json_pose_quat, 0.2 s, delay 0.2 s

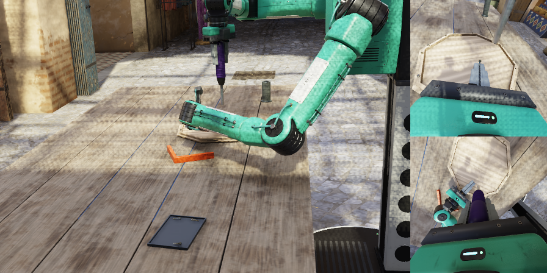R 519 -38 278, -1 0 -100, -71 -71 1, 33. L 543 -16 56, -24 -88 -40, -96 26 0, 2. Base. Camera 268 1773 589, 17 -94 -31, -99 -16 -5
{"right": {"position": [0.519, -0.038, 0.278], "rotation": [0.002, 0.923, -0.384, -0.004], "gripper": 0.033}, "left": {"position": [0.543, -0.016, 0.056], "rotation": [0.435, 0.508, -0.665, 0.331], "gripper": 0.002}, "base": [0.000, 0.000, 0.000]}

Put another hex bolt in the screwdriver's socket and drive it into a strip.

{"right": {"position": [0.547, -0.030, 0.271], "rotation": [0.001, 0.923, -0.384, -0.001], "gripper": 0.023}, "left": {"position": [0.543, -0.014, 0.072], "rotation": [0.518, 0.460, -0.604, 0.395], "gripper": 0.000}}
